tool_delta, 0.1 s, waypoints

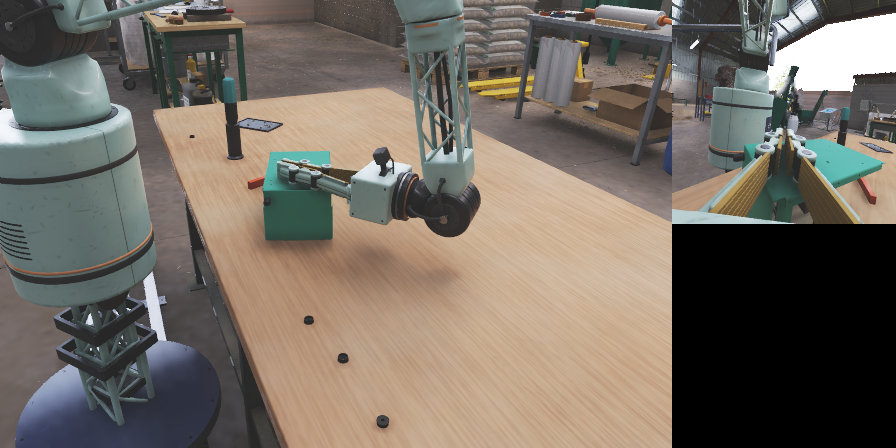R -94 397 998, -89 -2 46, 46 2 89, 6. Base. Camera 538, 0 46 89, 100 0 0

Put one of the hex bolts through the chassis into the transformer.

R500500500499500499503 B500500500
